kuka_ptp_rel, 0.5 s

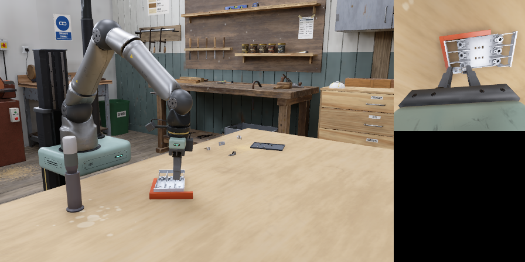R joints 7 38 9 93 -9 52 -32, 591 -17 67, -4 -4 -100, -61 79 -1, 34. Torso joints 424. Base. Camera 1285 -782 430, -61 76 -22, 78 63 0

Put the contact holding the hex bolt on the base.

PTP_REL {A1 -0.95, A2 0.95, A3 0.42, A4 2.07, A5 -0.58, A6 -2.85, A7 -0.09}
GRIP(31.5)
